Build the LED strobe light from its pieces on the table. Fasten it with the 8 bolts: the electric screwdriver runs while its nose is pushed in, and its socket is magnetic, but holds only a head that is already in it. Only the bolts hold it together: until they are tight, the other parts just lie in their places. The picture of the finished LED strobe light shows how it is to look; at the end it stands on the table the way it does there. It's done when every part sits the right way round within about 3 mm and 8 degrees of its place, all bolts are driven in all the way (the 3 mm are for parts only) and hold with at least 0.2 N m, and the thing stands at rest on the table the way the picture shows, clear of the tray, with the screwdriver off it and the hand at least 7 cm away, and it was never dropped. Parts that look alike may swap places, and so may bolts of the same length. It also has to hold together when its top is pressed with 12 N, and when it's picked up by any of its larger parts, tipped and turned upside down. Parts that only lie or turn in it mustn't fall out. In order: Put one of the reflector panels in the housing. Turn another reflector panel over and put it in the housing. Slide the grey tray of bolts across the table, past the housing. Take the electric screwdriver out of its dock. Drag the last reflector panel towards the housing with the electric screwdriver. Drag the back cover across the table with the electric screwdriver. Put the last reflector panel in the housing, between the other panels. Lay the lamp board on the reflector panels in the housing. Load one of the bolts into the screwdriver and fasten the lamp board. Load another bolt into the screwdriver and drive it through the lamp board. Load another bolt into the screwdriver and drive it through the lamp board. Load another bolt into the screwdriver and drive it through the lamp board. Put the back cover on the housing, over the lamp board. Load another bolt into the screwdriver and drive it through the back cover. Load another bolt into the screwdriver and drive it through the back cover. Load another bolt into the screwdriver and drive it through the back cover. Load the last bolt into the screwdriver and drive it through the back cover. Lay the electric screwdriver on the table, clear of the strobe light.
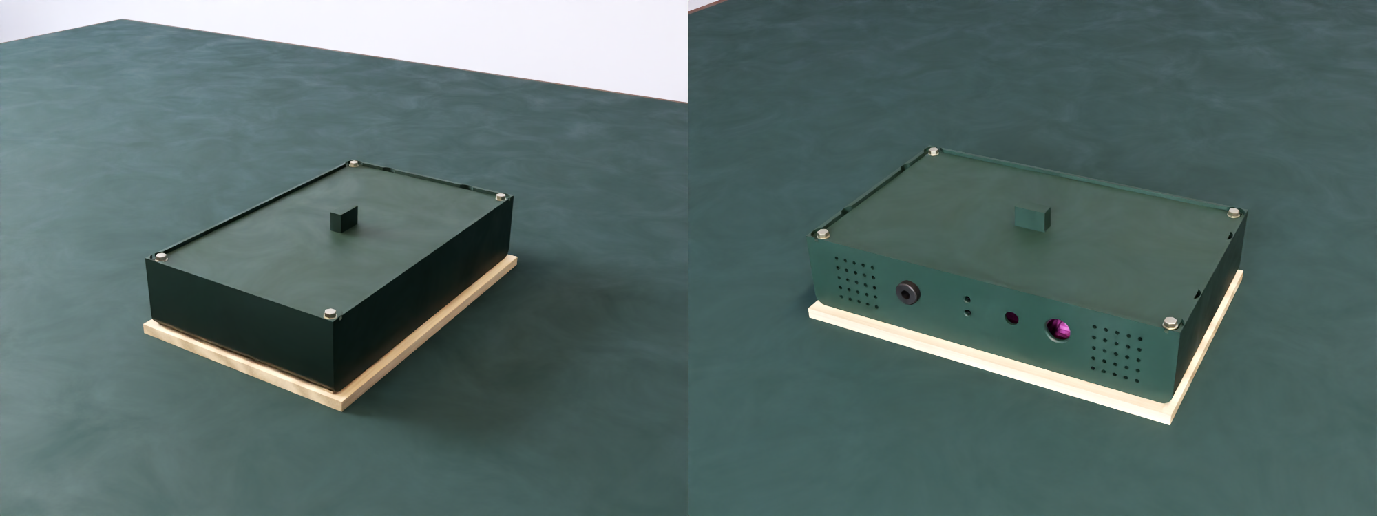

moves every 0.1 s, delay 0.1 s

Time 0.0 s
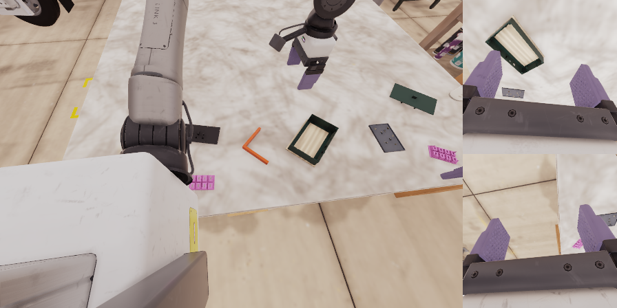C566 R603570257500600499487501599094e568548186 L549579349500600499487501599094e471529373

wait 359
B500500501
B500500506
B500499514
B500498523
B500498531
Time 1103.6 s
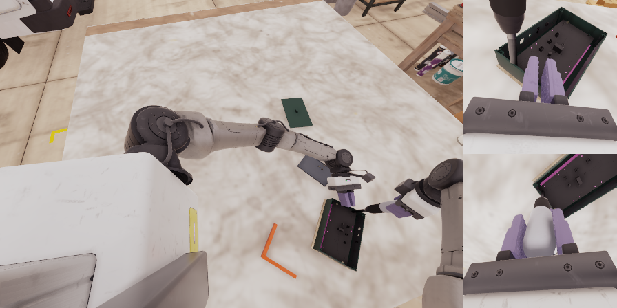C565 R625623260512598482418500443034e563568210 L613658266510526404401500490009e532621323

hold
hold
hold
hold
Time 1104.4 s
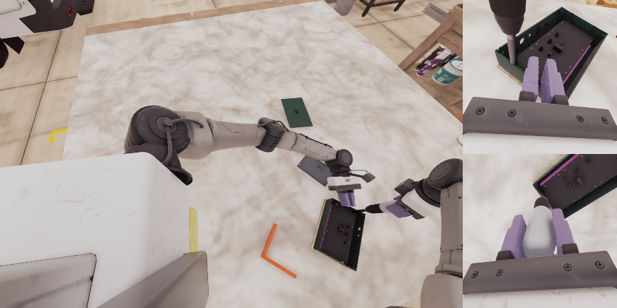C566 R625623260512598482418499442034e563569210 L613658266510526404401500490009e532621324

hold
hold
hold
hold
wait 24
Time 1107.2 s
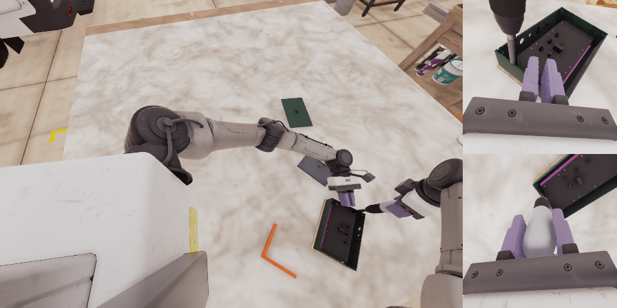C566 R625623260512598482418500443034e563569211 L613658266510526404401500490009e532621324

hold
hold
hold
hold
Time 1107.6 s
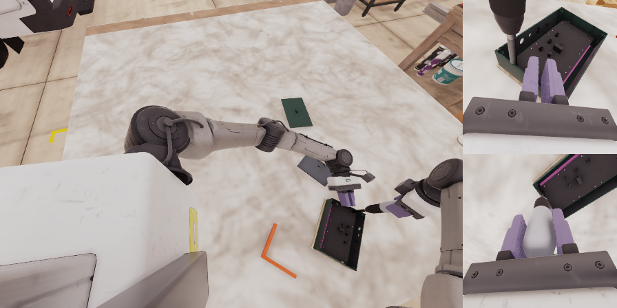C566 R625623260512598482418500443034e563569211 L613658266510526404401500490009e532621324

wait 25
R499503500
R499501500
R499499500
R499496500
R499494500
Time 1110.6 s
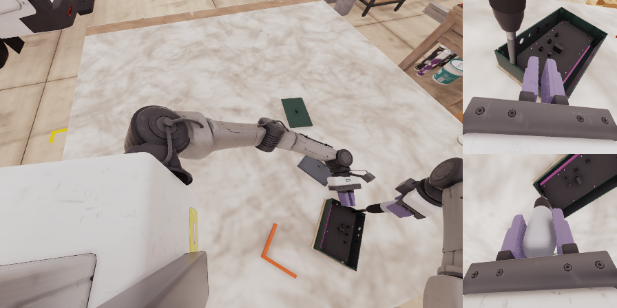C566 R625622260512598482418500443034e563568210 L613658266510526404401500490009e532621324

R500491500
R501490499
R500494499
R499496500
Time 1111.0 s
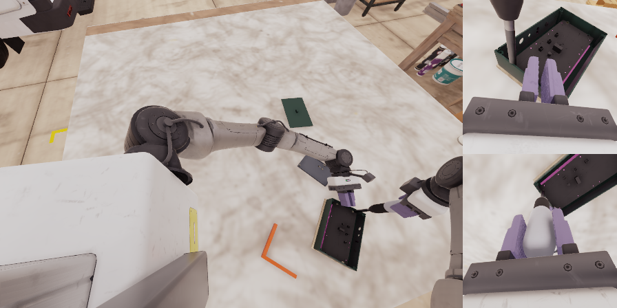C566 R625619260512598482418500443034e563566209 L613658266510526404401500490009e532621324

hold
hold
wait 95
R499498499 L498504500
R499493499 L498500502
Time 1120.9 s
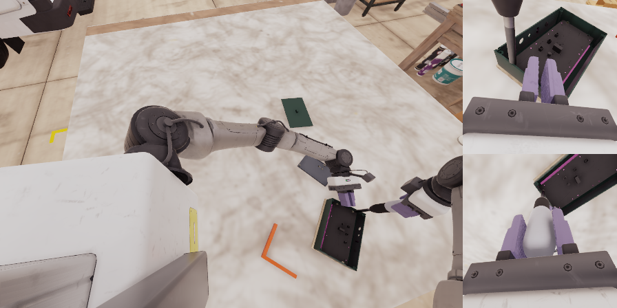C566 R625619260512598483418500443034e563566209 L613658266510526404401500490009e532621324

R498486498 L498494506
R496476500e501482496 L498484517
R493469503 L499476528e495486524
R479472507 L498478539
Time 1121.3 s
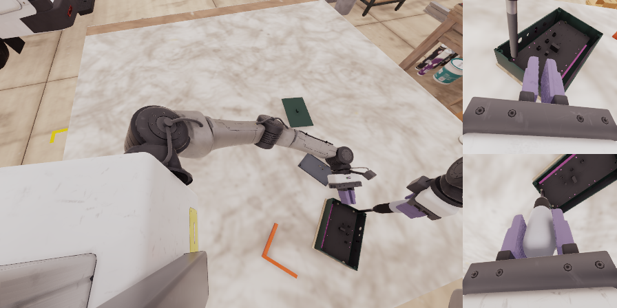C566 R624613259512598482418500443034e564561208 L612654269510526404401499490009e531619328

R464481509 L496483544501501500500
R454490507 L494491544506503499500
R450493508 L495494541512505497500
R451494510 L497500533520507496500
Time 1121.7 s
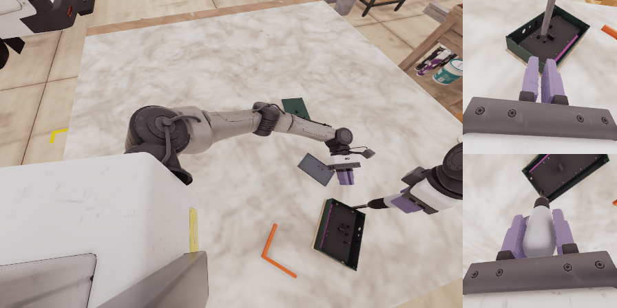C566 R610605262513598482418501443034e566552200 L611648287508530405400501491009e529614338

R452493510e498486495 L498505524525510495500
R451493509 L498509516528511494500e508475509
R450493509 L498510514530511494500
R450492510 L498509515530511494500
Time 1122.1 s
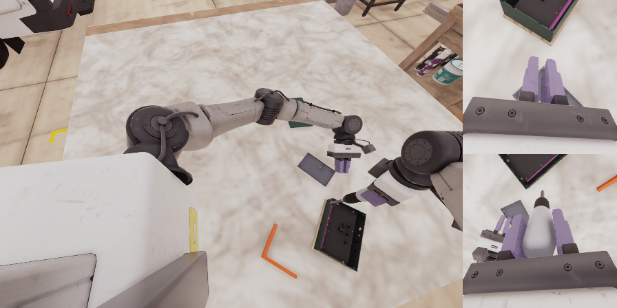C566 R587602267513598482418500443034e565545197 L609649299500565424401510508009e531601344

R451492510e495488507 L499509516530511494500
R451493509 L499509516530511494500
R454495508 L499509516530511494500
R464502507 L499508516530511494500
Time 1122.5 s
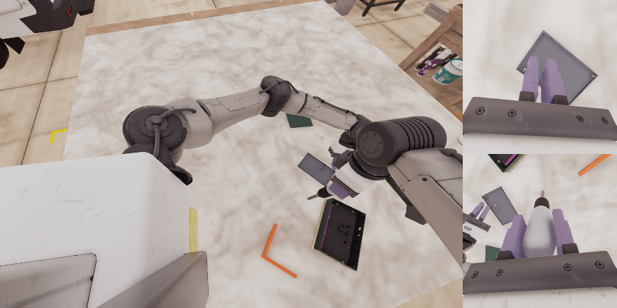C566 R568599270513598482418501443034e563541198 L609653305497589454404510527009e533595345

R476508505 L499506515528511495500
R489509503e498502505 L500505513524509496500
R497505501 L501504509518506496500e505490497
R500501500 L500502505511504498500
